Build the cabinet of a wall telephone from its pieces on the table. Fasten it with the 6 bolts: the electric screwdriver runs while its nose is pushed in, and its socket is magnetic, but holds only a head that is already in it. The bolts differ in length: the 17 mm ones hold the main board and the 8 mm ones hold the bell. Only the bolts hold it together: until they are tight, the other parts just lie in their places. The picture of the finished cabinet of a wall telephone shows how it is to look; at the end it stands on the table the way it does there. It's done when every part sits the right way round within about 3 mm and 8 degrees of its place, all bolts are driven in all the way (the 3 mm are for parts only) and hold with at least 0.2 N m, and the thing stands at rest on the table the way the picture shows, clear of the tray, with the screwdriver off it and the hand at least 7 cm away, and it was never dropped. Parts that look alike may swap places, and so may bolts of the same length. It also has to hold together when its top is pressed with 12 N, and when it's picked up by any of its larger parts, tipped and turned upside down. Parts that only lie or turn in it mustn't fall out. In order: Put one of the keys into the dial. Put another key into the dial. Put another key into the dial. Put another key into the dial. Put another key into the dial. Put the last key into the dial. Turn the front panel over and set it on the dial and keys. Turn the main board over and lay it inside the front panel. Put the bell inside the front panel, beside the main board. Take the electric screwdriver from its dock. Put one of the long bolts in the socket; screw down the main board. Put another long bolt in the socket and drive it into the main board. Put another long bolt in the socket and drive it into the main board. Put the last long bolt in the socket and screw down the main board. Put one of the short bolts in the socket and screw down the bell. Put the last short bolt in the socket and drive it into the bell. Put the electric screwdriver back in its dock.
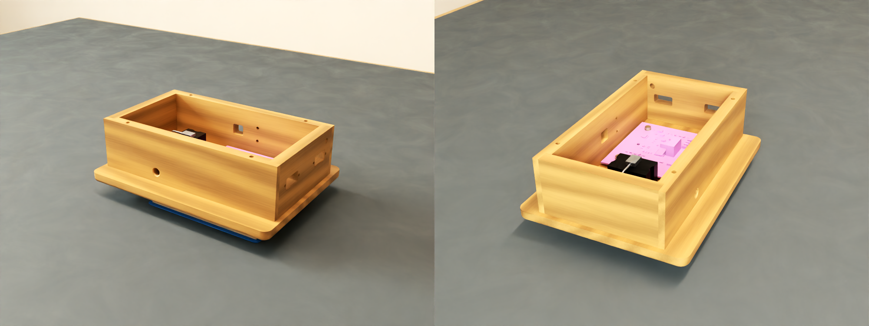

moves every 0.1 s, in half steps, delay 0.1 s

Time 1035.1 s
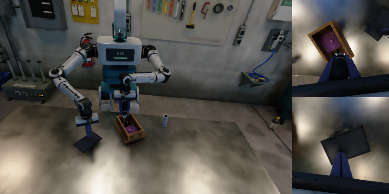C534 R425714436500600499409499459002e370633483 L480681459501600500401501486034e541624501

hold
hold
hold
hold
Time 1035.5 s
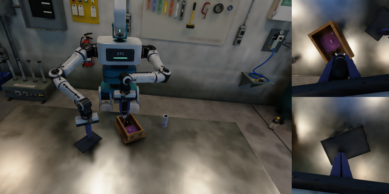C534 R425714436500600499409500459002e370633483 L480681459501600500401501486034e541624501

L501516502
L501508502
L501500502
L498496501
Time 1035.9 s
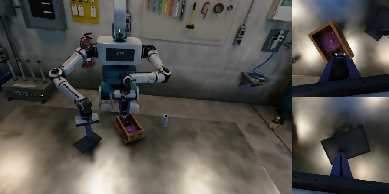C534 R425714436500600499409500459002e370633483 L480681459500600500401500486034e541624501

L498498501
L500510500
L500524500
L502522499
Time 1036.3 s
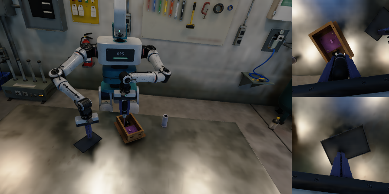C534 R425714435500600499409500459002e370633483 L480680459501600500401501486034e541624501

hold
hold
hold
hold
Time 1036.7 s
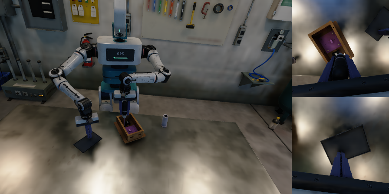C534 R425714436500600499409499459002e370633483 L480681459500600501401500486034e541624501

hold
hold
hold
hold
